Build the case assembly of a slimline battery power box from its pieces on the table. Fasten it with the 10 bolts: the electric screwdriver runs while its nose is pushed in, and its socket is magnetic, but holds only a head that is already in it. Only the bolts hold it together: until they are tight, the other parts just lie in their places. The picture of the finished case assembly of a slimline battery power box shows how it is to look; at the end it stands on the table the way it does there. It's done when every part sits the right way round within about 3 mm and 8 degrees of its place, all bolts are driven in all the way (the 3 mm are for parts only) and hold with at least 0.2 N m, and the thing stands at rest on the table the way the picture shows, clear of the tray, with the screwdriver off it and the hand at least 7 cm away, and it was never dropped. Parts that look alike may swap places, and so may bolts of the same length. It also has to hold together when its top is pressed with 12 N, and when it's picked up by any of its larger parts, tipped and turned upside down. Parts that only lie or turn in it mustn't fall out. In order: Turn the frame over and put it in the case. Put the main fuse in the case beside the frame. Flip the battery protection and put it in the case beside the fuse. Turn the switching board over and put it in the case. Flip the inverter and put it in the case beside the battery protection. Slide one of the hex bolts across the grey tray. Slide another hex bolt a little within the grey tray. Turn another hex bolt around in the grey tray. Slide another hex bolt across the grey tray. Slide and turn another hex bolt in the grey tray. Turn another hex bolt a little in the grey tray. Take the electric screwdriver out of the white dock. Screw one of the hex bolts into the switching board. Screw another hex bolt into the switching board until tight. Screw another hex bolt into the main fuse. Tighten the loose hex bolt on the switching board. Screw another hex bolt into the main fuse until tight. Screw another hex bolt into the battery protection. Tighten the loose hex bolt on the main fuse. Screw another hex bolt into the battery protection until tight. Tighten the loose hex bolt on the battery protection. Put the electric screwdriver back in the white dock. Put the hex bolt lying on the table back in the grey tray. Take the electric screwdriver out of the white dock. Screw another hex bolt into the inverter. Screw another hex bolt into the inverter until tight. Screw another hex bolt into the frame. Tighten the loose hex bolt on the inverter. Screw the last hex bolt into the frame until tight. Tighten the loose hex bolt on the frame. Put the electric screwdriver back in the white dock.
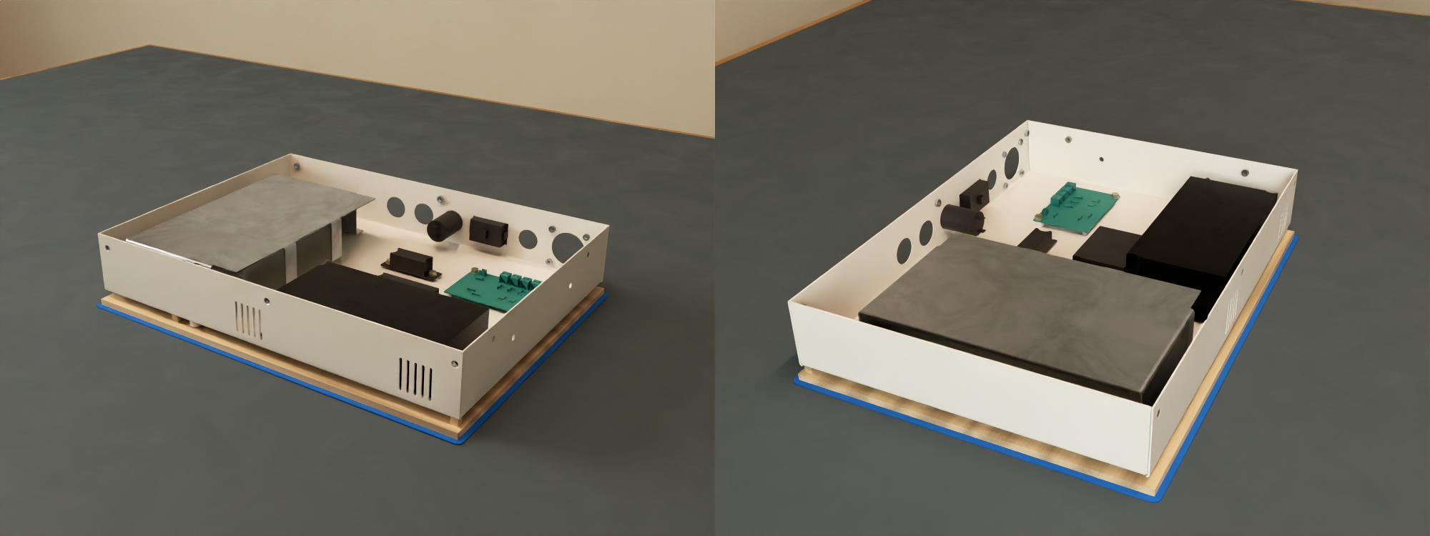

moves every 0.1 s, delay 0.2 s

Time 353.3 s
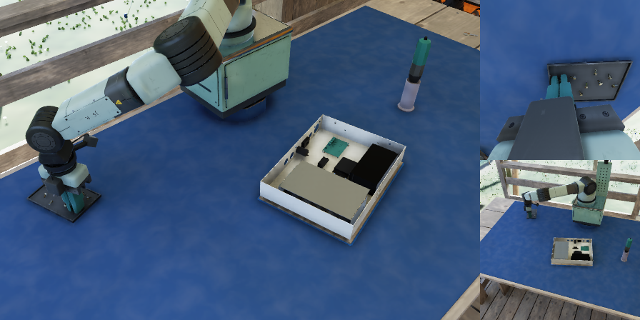C543 R409710435500600500407500536006e481613445

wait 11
R500499500
R500496500
R500493500500497500500
R500495500500479500500
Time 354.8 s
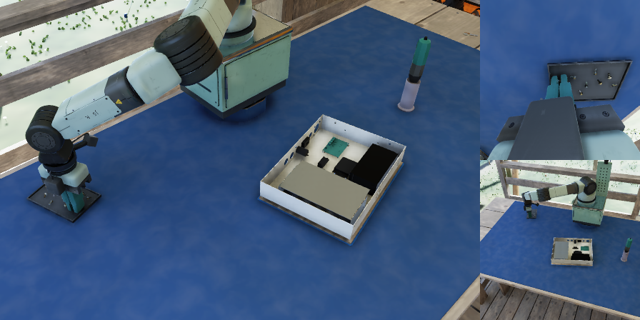C543 R409709435500600500407500536006e481613445

R500498500500460500500e499498500
R500500500500452500500
R500500500500450500500
R500500500500449500500
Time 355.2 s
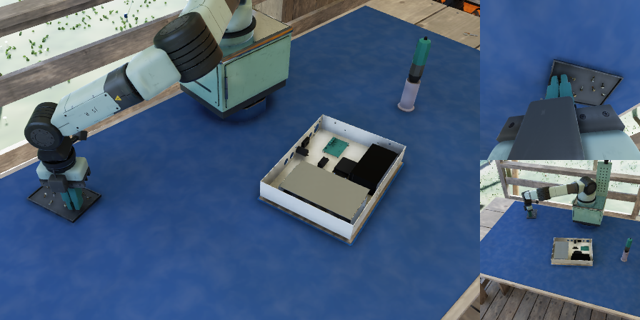C543 R409708435500600500401500489006e481611445

R500500500500449500500
R500500500500450500500e498497501
R499499500500450500500
R500500500500449500500
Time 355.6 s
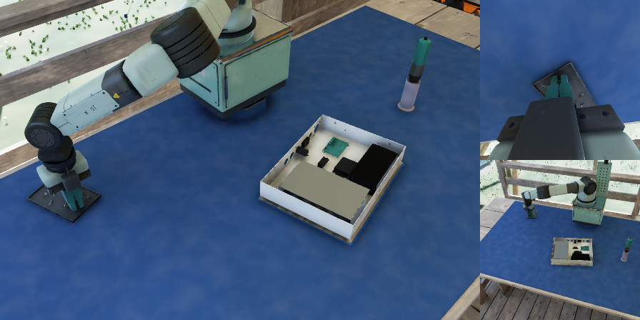C543 R409708435500600500435500424006e480609446

R500500500500450500500
R500500500500449500500
R500499500500448500500e497496501
R500500500500449500500
